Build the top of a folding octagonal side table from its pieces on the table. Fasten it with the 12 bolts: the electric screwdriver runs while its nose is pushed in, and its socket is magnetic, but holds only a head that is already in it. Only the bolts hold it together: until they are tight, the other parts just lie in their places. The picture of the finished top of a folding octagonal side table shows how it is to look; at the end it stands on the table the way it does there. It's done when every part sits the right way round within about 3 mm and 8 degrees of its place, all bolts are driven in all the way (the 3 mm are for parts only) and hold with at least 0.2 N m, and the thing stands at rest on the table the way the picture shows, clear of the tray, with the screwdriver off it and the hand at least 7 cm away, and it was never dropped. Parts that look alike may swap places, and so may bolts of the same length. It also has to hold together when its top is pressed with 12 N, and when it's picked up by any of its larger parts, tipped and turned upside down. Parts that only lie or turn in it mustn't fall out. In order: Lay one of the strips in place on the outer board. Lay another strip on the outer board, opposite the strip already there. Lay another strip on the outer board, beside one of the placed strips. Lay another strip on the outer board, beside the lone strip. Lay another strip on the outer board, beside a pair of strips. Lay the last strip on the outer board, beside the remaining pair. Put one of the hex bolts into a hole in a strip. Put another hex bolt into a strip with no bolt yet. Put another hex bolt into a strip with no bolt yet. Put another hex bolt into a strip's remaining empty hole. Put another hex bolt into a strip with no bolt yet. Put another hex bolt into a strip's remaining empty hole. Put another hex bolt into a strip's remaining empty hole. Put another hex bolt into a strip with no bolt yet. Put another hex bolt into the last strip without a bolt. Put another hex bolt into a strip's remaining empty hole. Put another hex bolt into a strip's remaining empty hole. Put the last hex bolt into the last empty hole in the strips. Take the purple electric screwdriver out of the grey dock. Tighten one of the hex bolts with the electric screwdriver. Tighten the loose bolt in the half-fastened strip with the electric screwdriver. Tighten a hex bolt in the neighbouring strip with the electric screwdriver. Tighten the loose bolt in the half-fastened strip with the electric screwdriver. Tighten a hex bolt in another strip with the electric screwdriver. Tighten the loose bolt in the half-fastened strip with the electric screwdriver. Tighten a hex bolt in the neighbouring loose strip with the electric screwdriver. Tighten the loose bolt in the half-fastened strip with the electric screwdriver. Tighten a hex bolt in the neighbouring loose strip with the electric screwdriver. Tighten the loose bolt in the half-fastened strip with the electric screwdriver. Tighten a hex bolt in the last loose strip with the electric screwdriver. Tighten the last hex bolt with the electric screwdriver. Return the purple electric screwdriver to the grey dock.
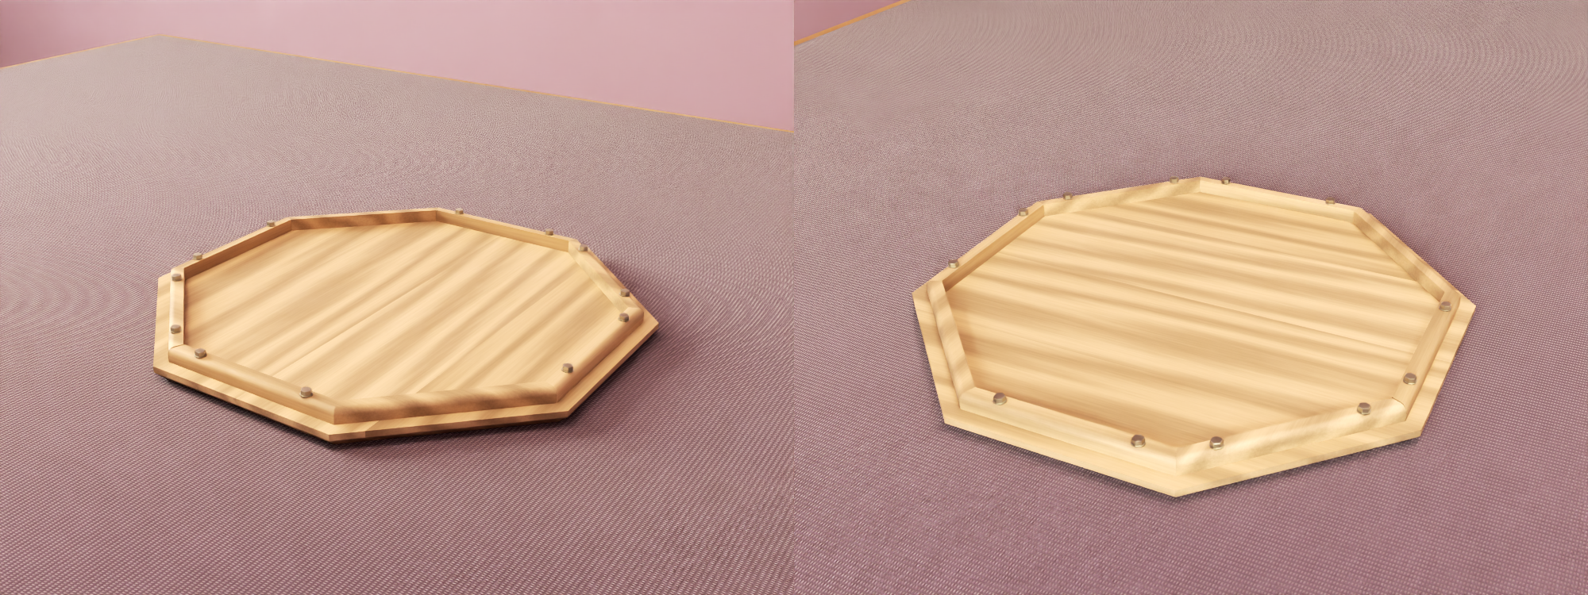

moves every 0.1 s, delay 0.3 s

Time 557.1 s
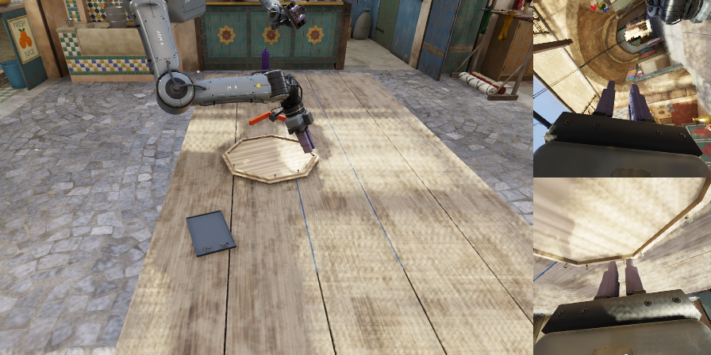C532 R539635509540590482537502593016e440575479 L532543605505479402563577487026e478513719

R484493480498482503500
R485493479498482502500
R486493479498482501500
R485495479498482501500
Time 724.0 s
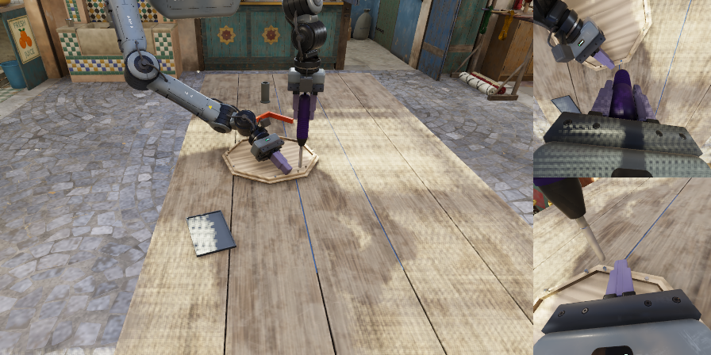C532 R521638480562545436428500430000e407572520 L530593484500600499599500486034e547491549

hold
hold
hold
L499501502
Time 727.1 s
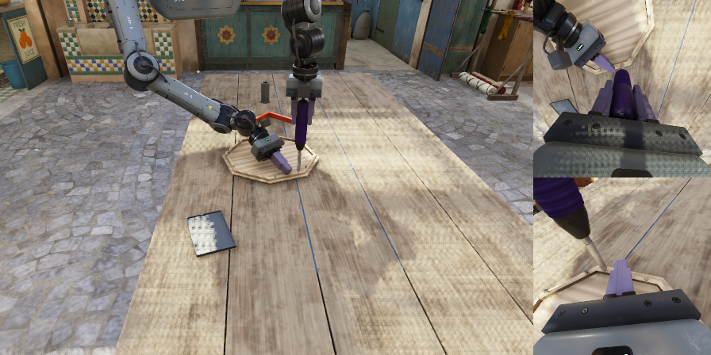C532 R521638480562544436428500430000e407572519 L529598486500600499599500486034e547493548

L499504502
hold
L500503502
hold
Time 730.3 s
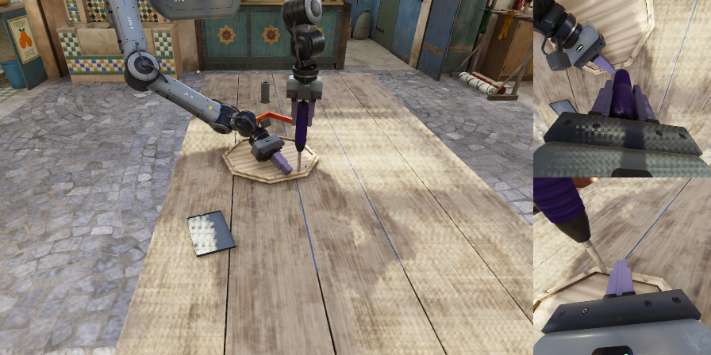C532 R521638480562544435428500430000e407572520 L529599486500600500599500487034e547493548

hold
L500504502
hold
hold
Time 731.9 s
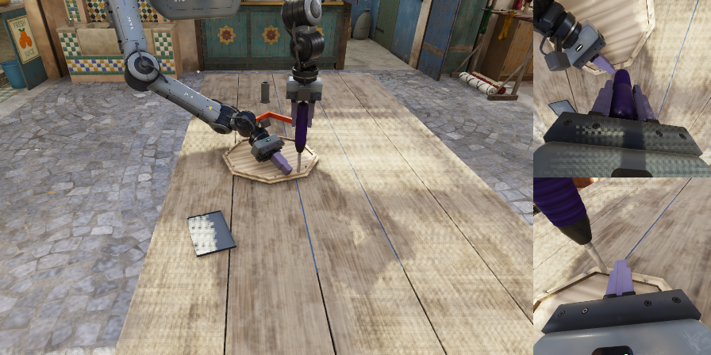C532 R521638480562544435428500430000e407572520 L529600486500600500599500487034e547494548

R496507505
hold
hold
hold
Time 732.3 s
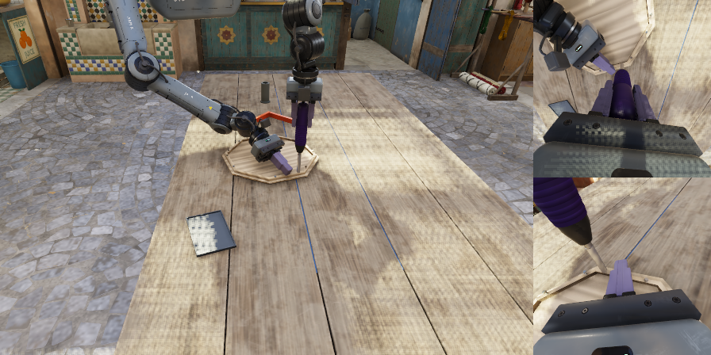C532 R521638480562544435428500431000e407572520 L529600486500600500599500487034e548496549

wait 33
R497507505
hold
hold
hold
hold
hold
hold
hold
hold
hold
hold
hold
L500504503
L500502503
L499500503
L499497502
L499494502
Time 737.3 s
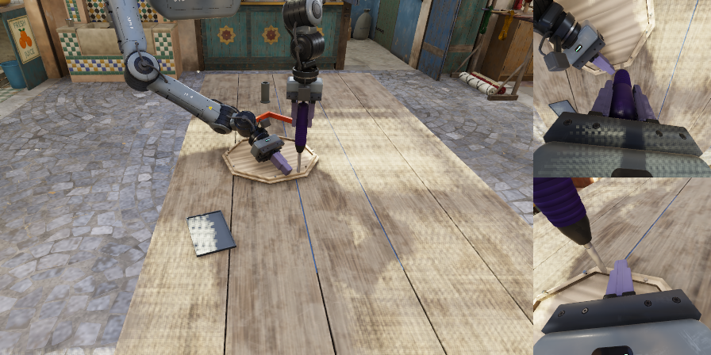C532 R521638480562544435428500431000e407572520 L529600486500600499599500486034e548496549

L499490502
L500488502
L501490502
R497505505 L504492505
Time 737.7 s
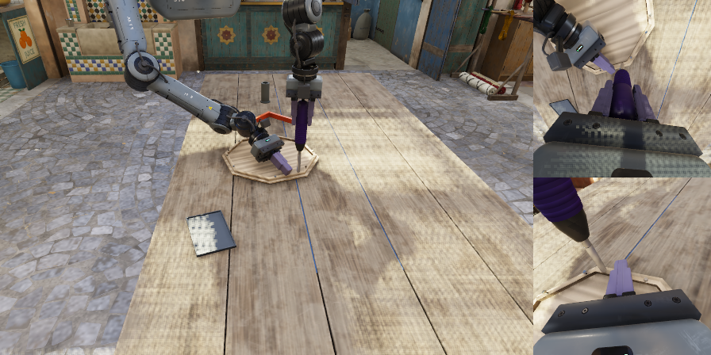C532 R521638480562544435428500431000e407572520 L529598486500600499599500487034e548495549

R497501505502499502500 L509495508
R498496507502498502500 L512498509
R499490510501495501500 L512499508
R501485515500491500500 L509498505
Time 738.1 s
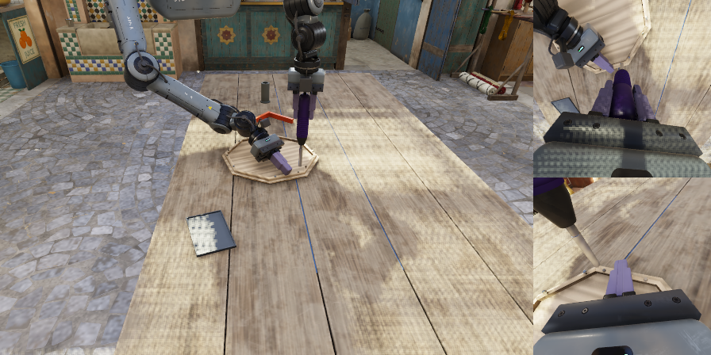C532 R521638480562544436428500430000e407572520 L530594487500600499599500487034e549492551

R501488523500487500500 L506498502
R503493529500484500500 L503499501
R506495528500483500500
R511496524500482500500
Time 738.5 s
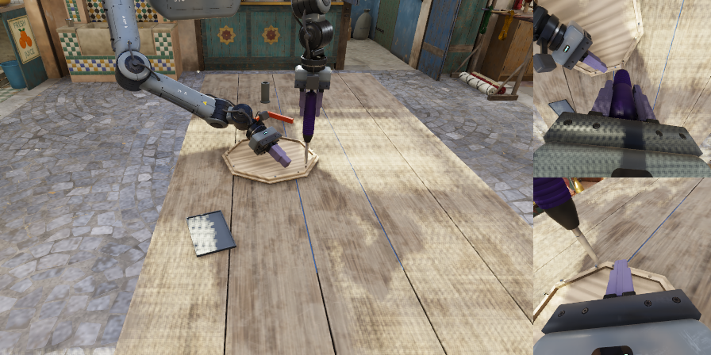C532 R521633486568546443436500423000e402571516 L535593491500600499599500487034e553491554

R514498520500481500500
R518499515500481500500
R522501509501482500500
R526502505501482500500
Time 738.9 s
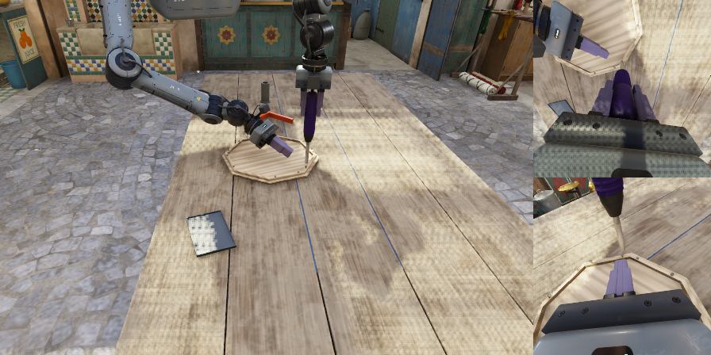C532 R524631499581546463458499409000e398568511 L535594491500600499599500487034e554491554

R528504501500482500500
R525506499500485500500
R517505498500490500500
R509503499500494500500
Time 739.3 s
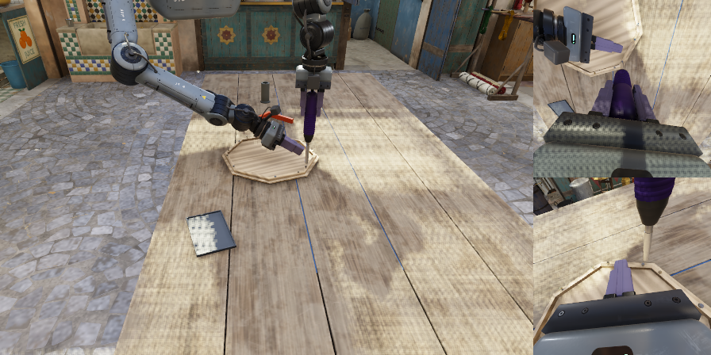C532 R535632503588546487485500401000e404563508 L535594491500600499599500487034e554491554

R504501499
R502501499
hold
hold
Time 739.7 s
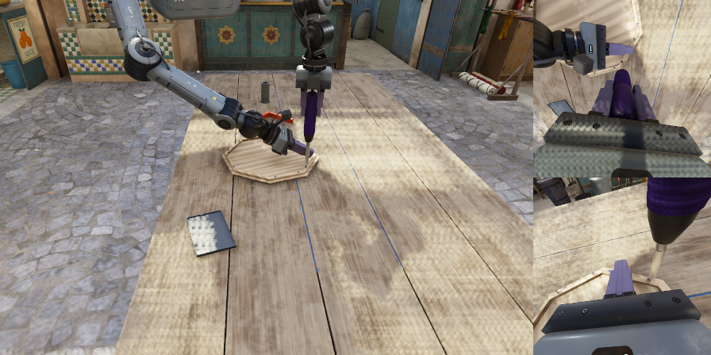C532 R541634503589546499499500400000e413560509 L535594491500600499599500487034e554491554

hold
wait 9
R500503499
R500505499
R500507500
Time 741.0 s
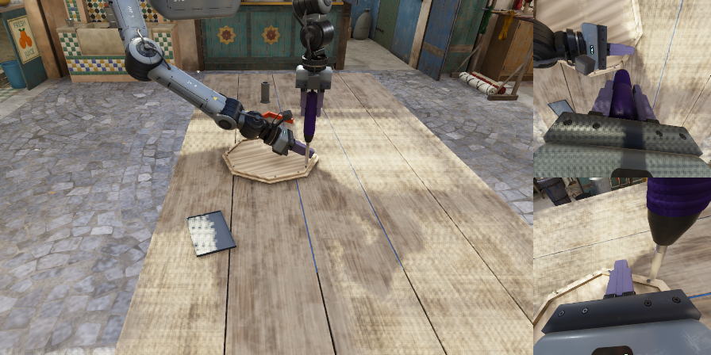C532 R541634503589546499499500400000e414560509 L535594491500600499599500487034e554491554

R499507499
R500506499
R500504499
R500503500
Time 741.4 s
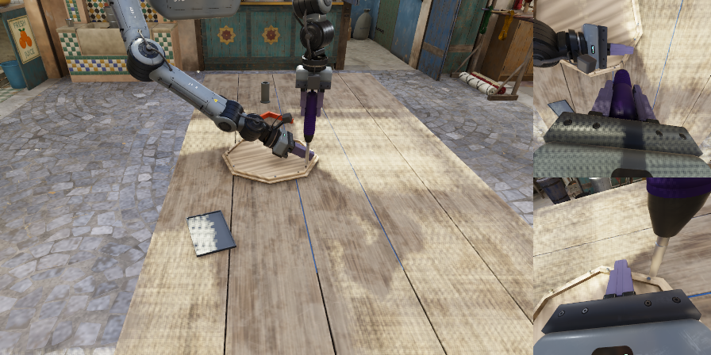C532 R541637502589546499499500400000e415561510 L535594491500600499599500487034e554491554

R499503500
R499503500
hold
hold
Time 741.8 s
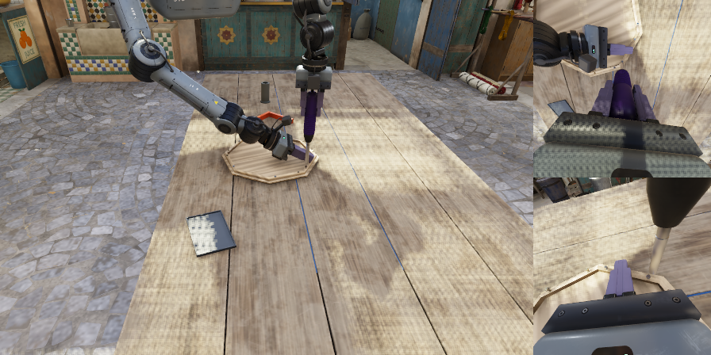C532 R541638502589545499499500400000e416562512 L535594491500600499599500487034e554491554

hold
hold
hold
hold
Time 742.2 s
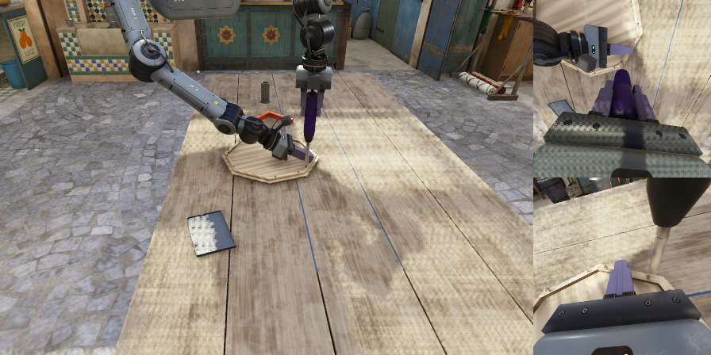C532 R541638502589545499499500400000e416562512 L535594491500600499599500487034e554491554

R498504501
hold
hold
hold
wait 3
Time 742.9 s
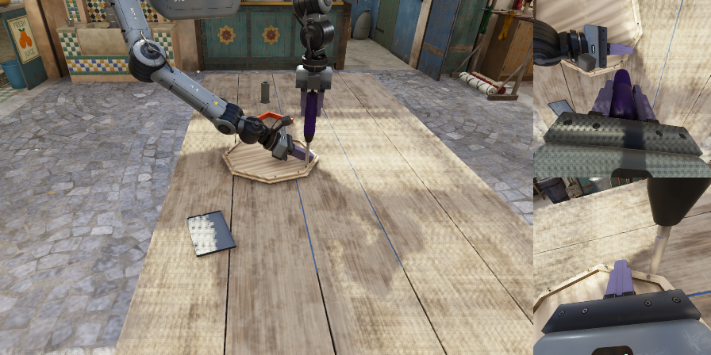C532 R541638502589545499499499400000e415562512 L535594491500600499599500487034e554491554

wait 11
L500500501
L500502502
L499503503
L499503503
L500503503
L500503502
L500503501
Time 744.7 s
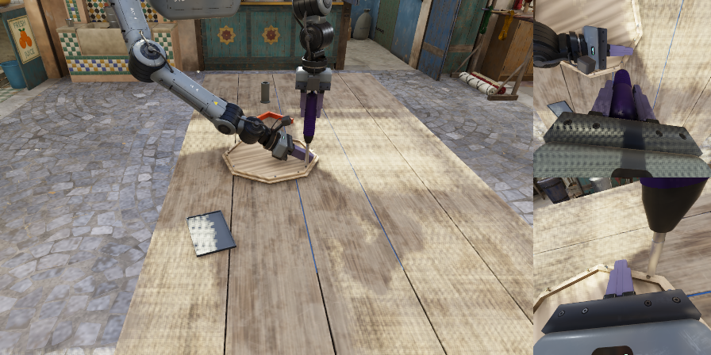C532 R541638502589545499499500400000e415562512 L535595492500600499599500487034e554492555

L500502500
R498505500 L500501500
L500501501
L500501501
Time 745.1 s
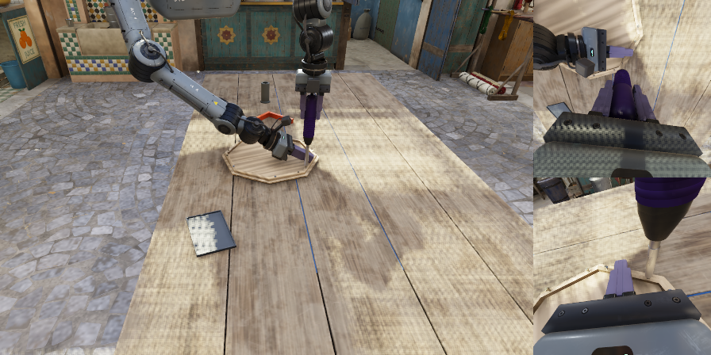C532 R541638502589545499499500400000e415562512 L535597492500600499599500487034e555493555

L500502501
hold
hold
L500503501
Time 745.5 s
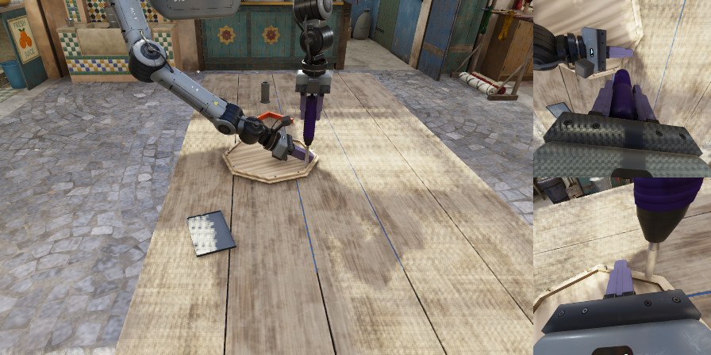C532 R541638502590545499499499400000e415562512 L535597492500600499599500487034e555493555

hold
L499503501
hold
L499503501
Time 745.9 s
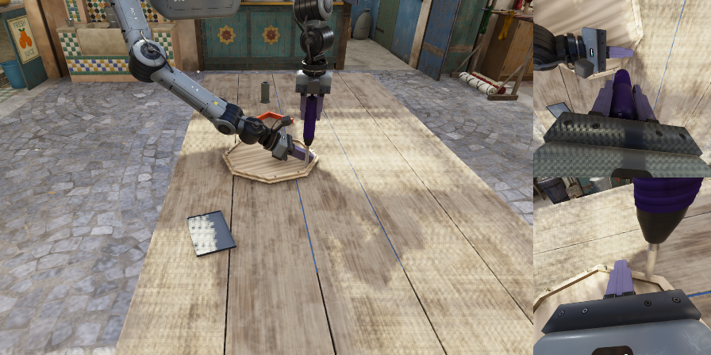C532 R541638502590545499499499400000e415562512 L535597492500600499599500486034e555494555

hold
hold
L499503501
L499503501
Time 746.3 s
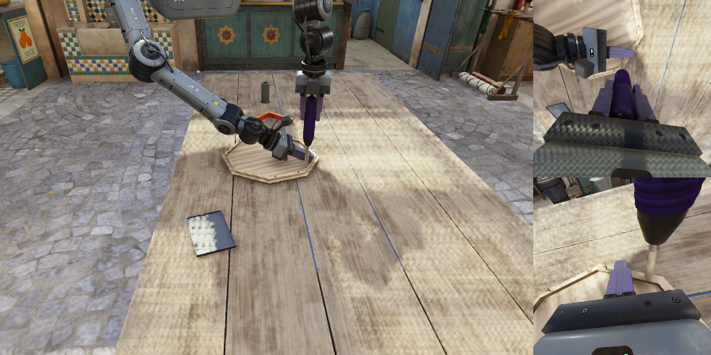C532 R541638502590545499499499400000e415562512 L535597492500600499599500486034e554494554

hold
hold
hold
L499503501
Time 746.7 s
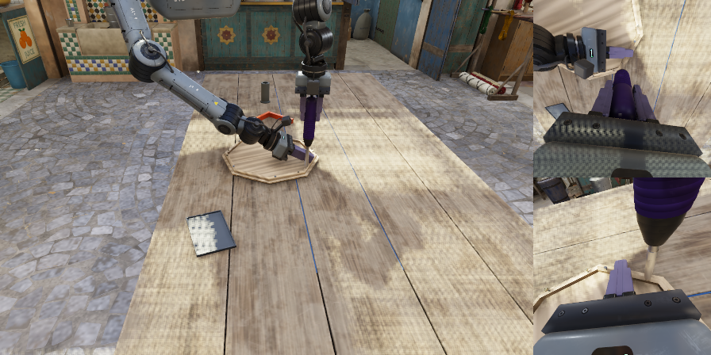C532 R541638502590545499499499400000e415562512 L535598492500600499599499487034e554494554

hold
L500503501
hold
hold
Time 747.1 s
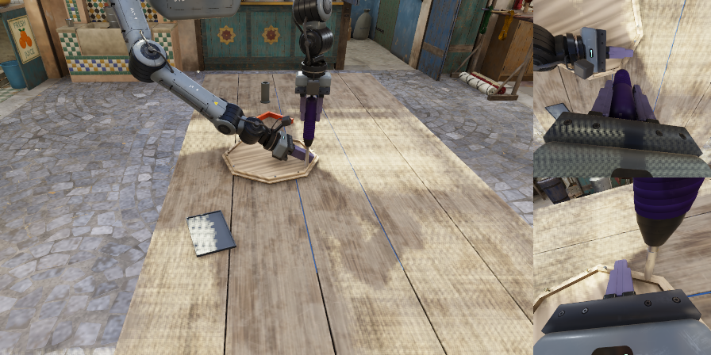C532 R541638502590545499499499400000e415562512 L535598492500600499599500487034e554494554

hold
L500503501
L500504501
hold
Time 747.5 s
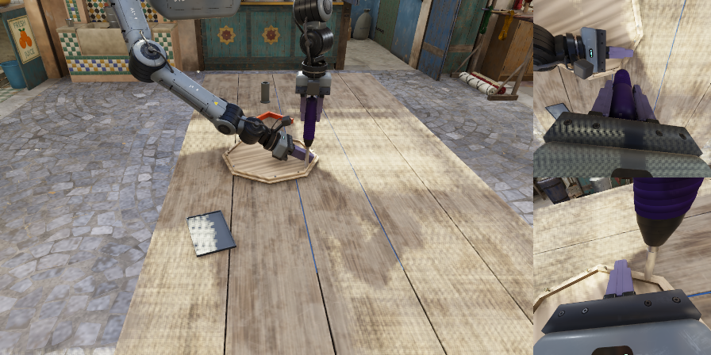C532 R541638502590545499499499400000e415562512 L536598492500600499599500486034e554494554

hold
hold
hold
L499503501
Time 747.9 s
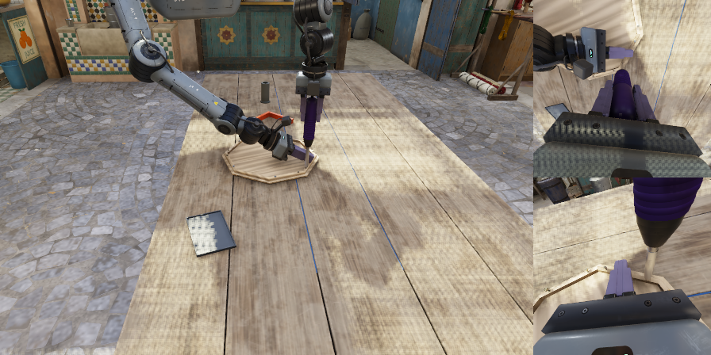C532 R541638502590545499499499400000e415562512 L536598492500600500599500486034e554494554

hold
hold
hold
L500503501
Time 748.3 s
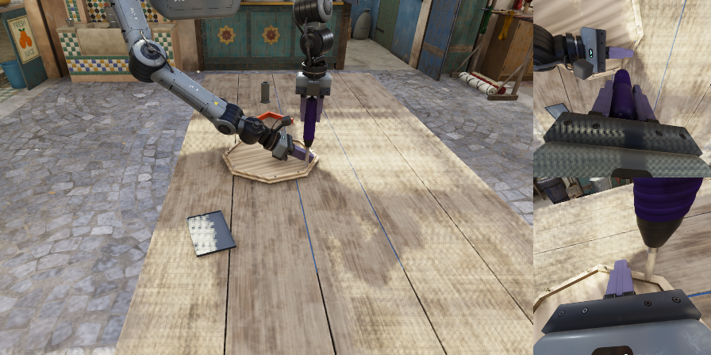C532 R541638502590545499499499400000e415562512 L536598492500600500599500487034e554494554

hold
hold
L499503501
hold
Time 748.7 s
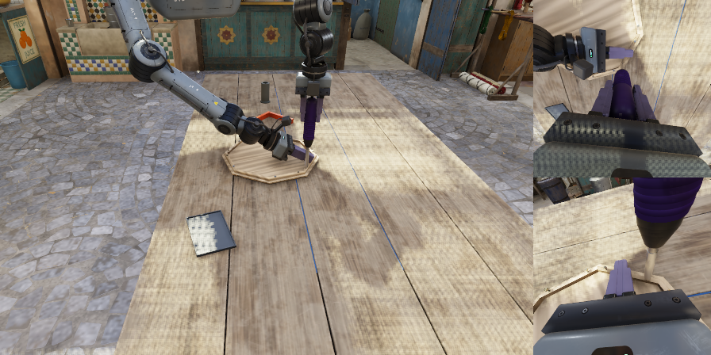C532 R541638502590545499499499400000e415562512 L536598492500600500599500486034e554494554

hold
hold
hold
hold
